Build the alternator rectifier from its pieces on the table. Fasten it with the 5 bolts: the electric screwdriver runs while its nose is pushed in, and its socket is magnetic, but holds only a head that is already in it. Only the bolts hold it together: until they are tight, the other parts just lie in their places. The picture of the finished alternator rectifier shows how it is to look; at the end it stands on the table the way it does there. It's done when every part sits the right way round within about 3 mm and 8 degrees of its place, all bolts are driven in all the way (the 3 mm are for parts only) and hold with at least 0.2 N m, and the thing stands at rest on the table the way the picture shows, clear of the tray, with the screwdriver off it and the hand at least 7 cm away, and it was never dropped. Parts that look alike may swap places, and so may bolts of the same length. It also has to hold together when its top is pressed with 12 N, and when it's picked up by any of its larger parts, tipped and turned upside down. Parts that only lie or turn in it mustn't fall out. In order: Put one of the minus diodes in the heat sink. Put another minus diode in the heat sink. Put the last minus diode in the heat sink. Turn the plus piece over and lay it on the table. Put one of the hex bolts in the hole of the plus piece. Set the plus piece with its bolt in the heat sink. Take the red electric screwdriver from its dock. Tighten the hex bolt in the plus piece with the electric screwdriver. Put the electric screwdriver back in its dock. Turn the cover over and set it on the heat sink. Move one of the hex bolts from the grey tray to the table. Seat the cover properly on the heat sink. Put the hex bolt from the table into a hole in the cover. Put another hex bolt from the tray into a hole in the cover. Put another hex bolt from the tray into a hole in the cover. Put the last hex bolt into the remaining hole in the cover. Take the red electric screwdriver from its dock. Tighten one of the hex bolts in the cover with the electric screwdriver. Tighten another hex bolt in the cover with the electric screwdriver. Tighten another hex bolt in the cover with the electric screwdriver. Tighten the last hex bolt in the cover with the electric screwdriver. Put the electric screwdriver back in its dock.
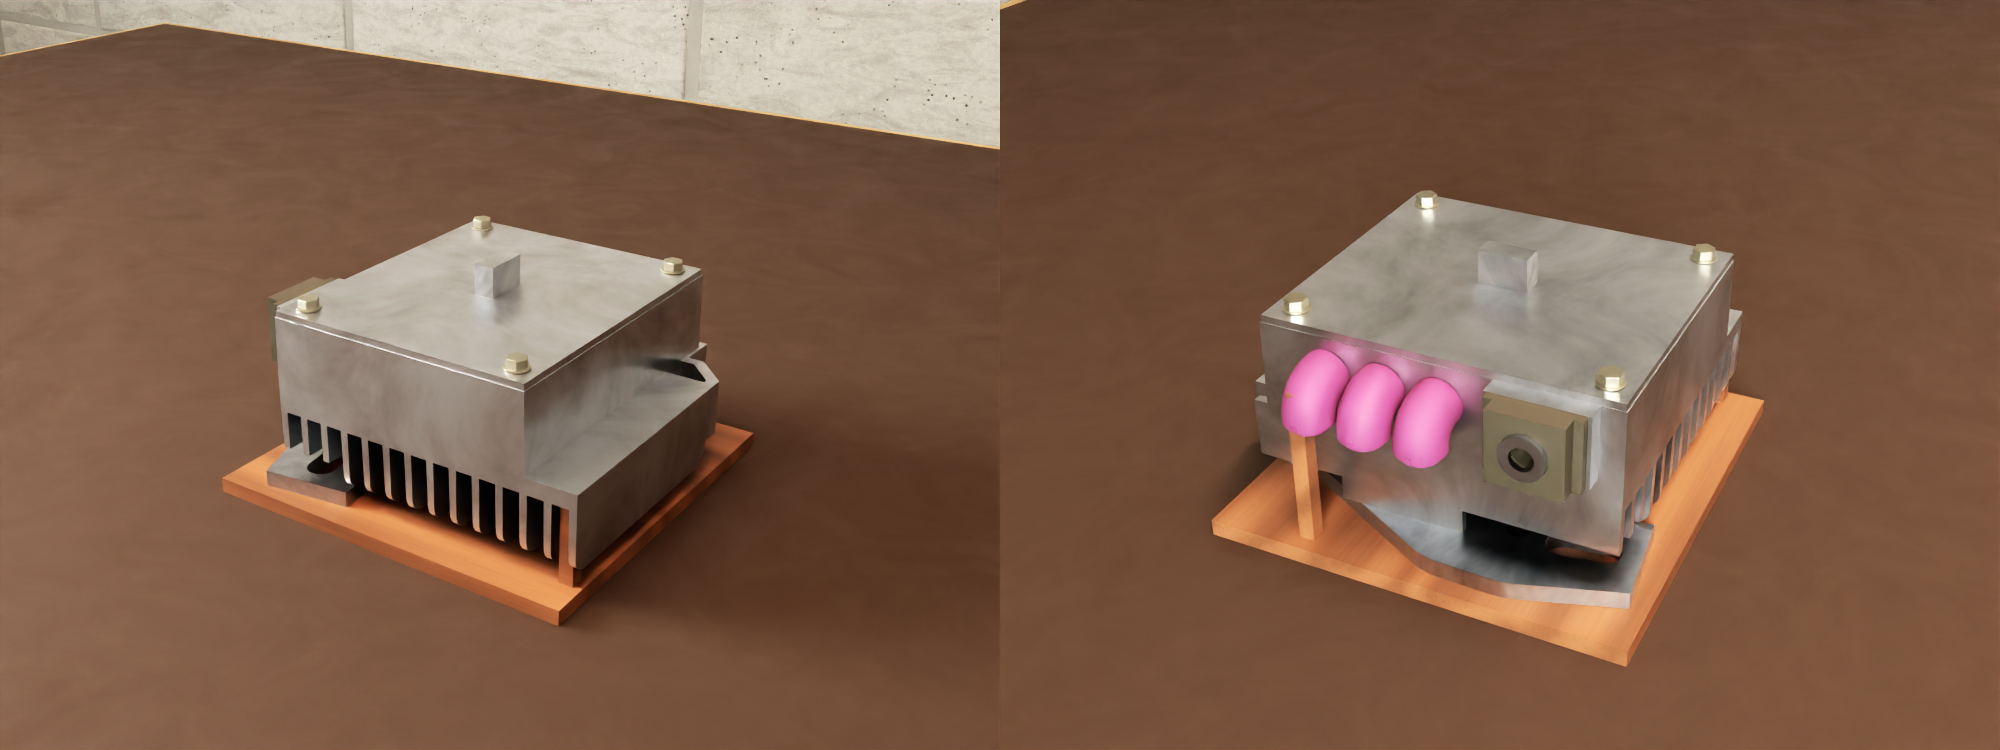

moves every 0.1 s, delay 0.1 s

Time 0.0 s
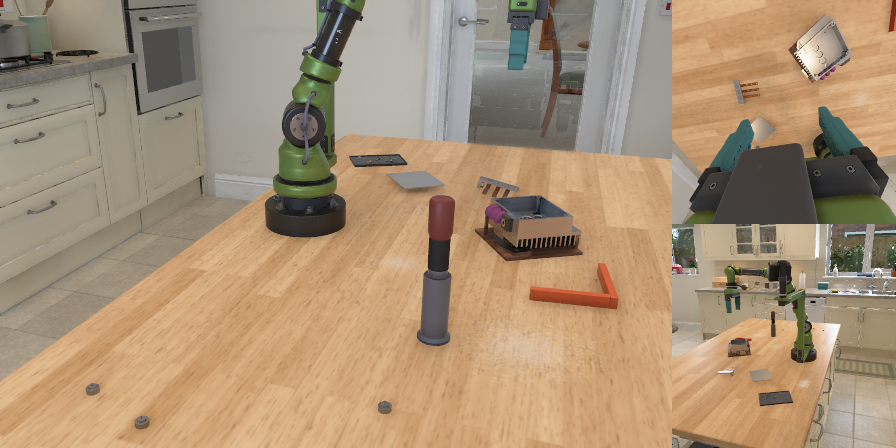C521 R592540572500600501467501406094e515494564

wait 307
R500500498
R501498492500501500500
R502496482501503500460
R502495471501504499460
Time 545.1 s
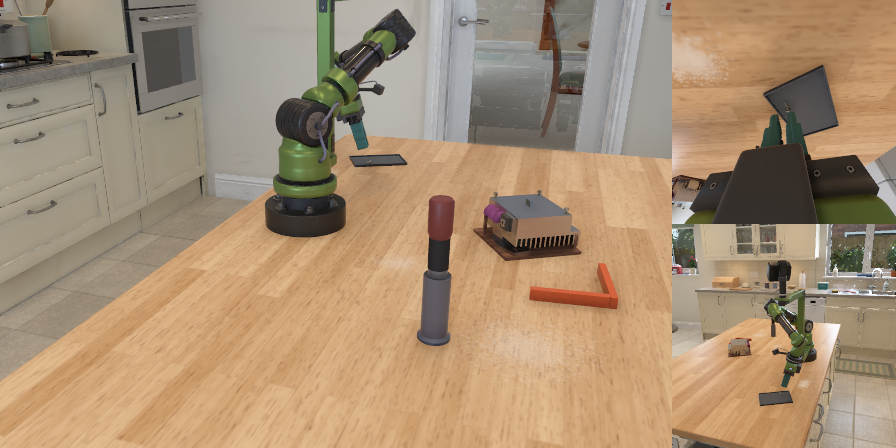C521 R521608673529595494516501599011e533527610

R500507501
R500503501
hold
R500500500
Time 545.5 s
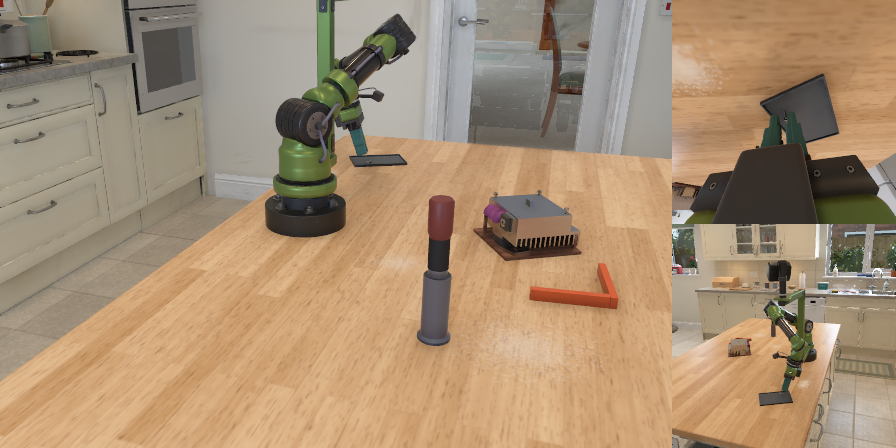C521 R520612674529596495516501599011e534529611

hold
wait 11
R501501500
R504501500500499500500
R507502499500498500500
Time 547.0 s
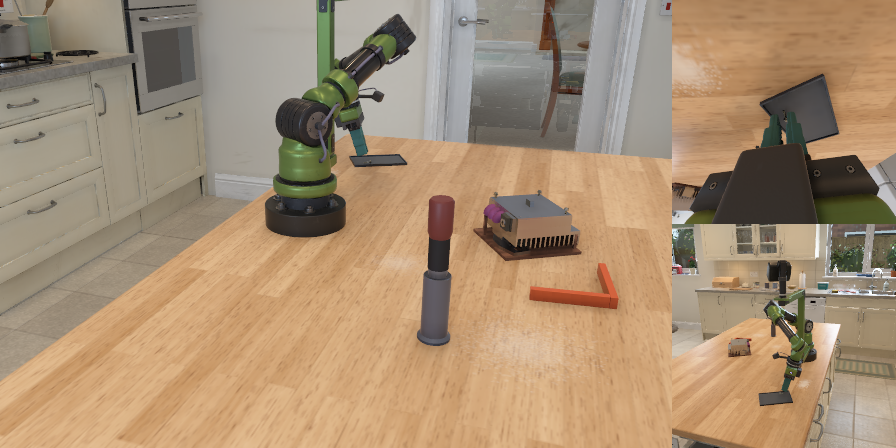C521 R521613674529596495516500599011e534529611

R512504499500496500500
R516507499500495500500
R515509499500496500500
R510509499500497500500
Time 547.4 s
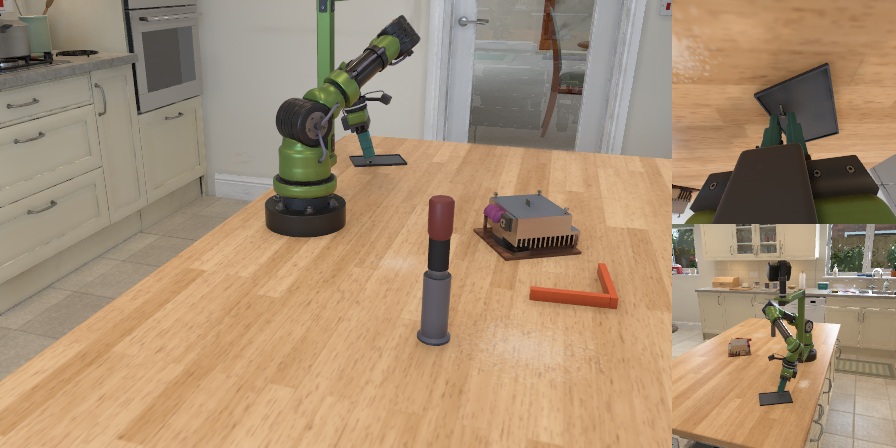C521 R525614674529596496511500599011e536530610

R505509499
R501508500
R500505501
R500502501
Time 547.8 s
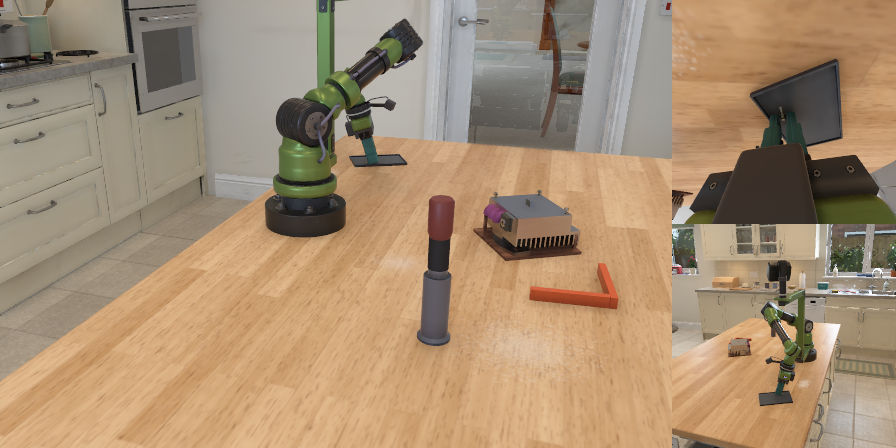C521 R528618674529596497508501600011e537532609

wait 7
R500502500500500500489
hold
hold
hold
hold
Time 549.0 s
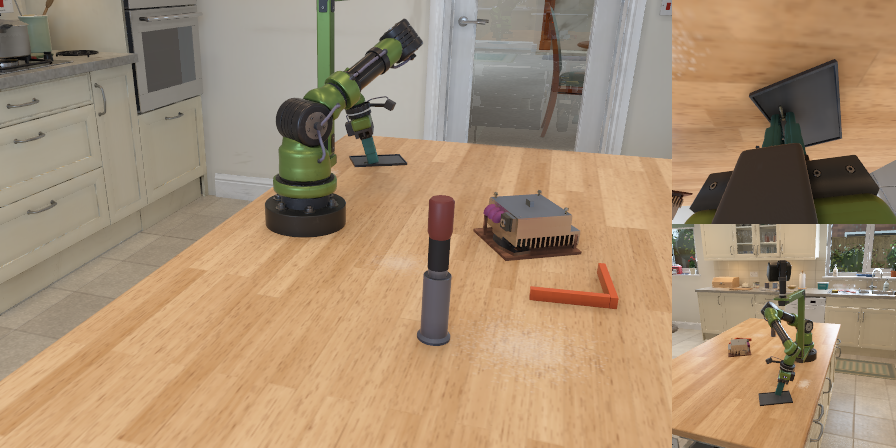C521 R528618674529596497508500600008e537532609

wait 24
R500500500
R500497499e502501498
R500491496499501501500
R500486492498504502500
R501483483495509504500
R502484473492515507500
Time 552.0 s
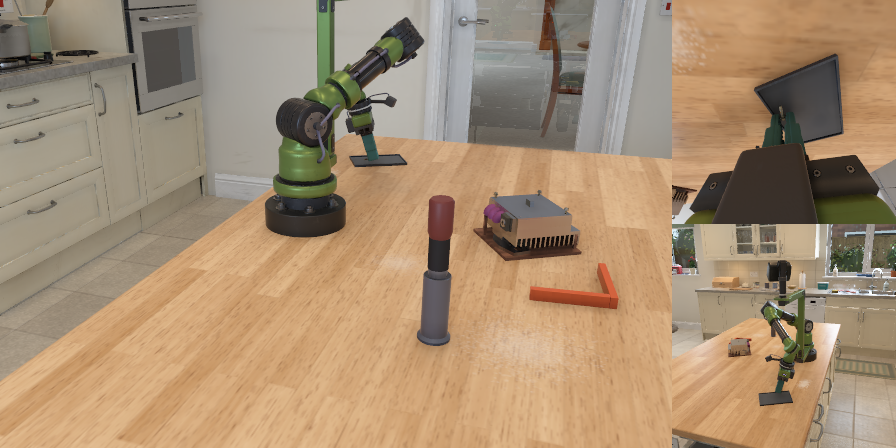C521 R528615672528596495511502599008e538530608

R504486466490519509500
R505488462488522510500e510497483
R504489461487523510500
R503489462487524510500
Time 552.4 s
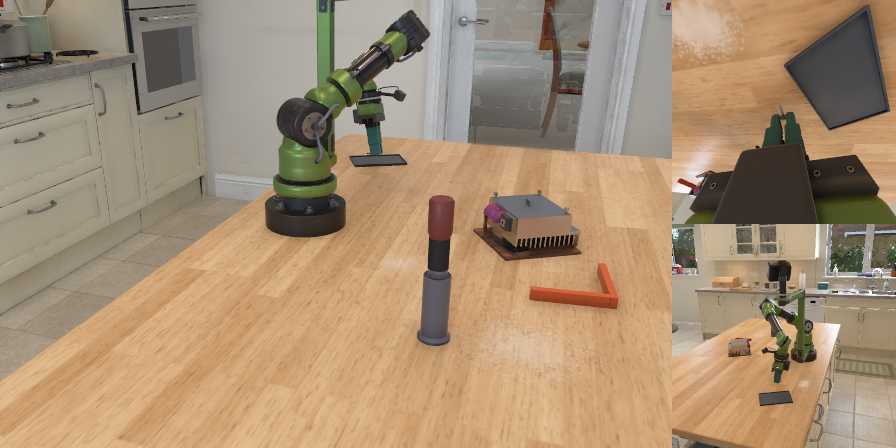C521 R529609658512597477535518592008e541527601

R503489464488524510500
R503490466489523510500e513502479
R502491467489523510500
R502492468489523510500
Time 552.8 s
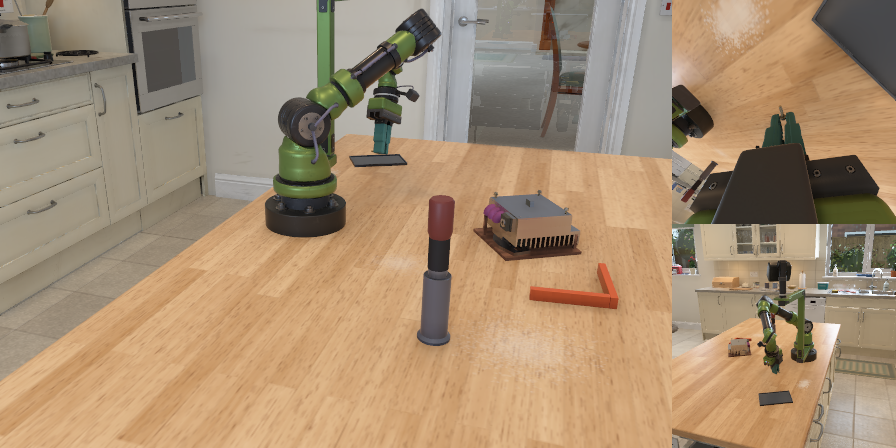C521 R530604643486591461560539570008e545526592

R502492469489523510500
R502491470489523510500
R501491471489523510500
R501491472490524510500e510504470
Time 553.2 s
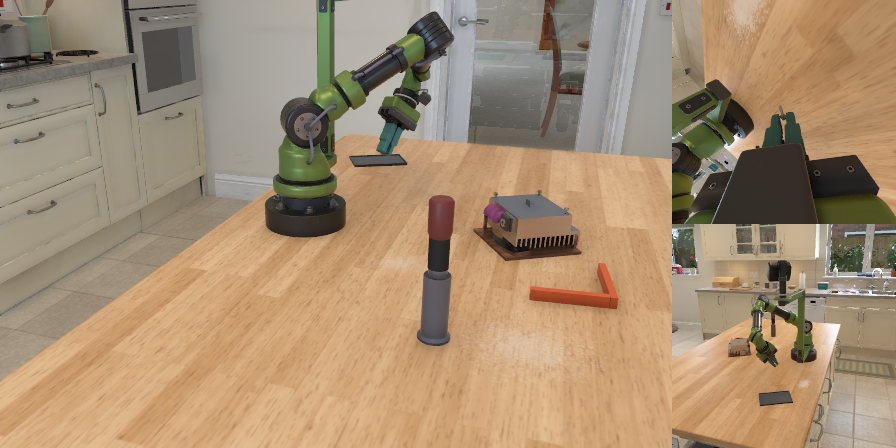C521 R531601631462582457571556543008e550527581

R502491474490524510500
R503492475490524511500
R503493475490524511500
R503493476491524511500
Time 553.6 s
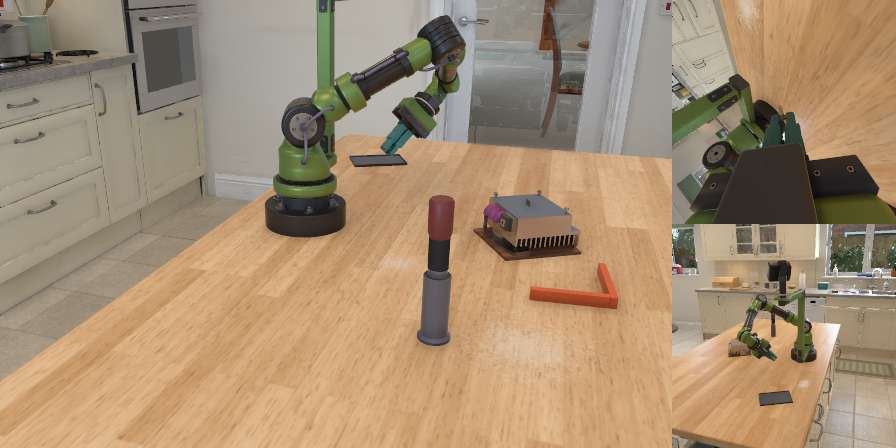C521 R532596618432565466569573503008e553528568

R503492477491524511500e501504464
R503491477491524512500
R504491478491524512500
R505492480492524512500
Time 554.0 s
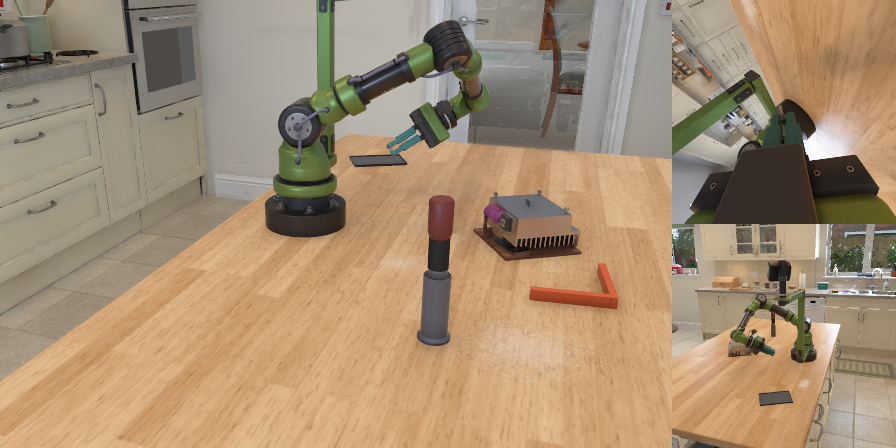C521 R533593607414549487550581470008e553529552

R506493481492524512500
R507494481493524512500
R508494481493525512500
R509494481494525513500
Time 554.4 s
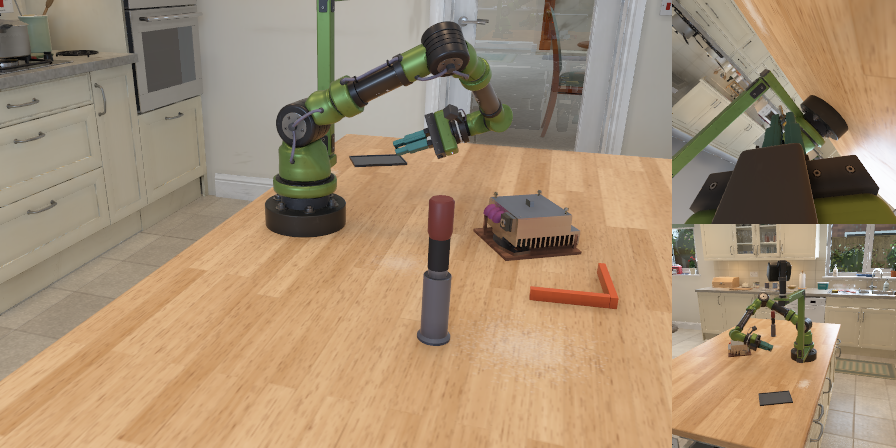C521 R535589599407532516520583447008e549529538

R510495481494525513500
R510495481495525513500
R511495482495525513500
R512496482496524513500
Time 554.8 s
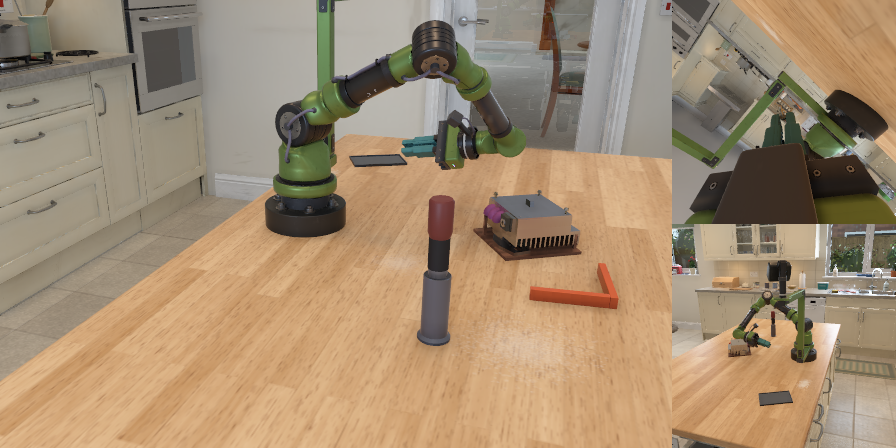C521 R540587591414517549482578440008e542527525

R514496481497525513500
R515496480497525513500
R516496480497525513500
R517497480498526513500
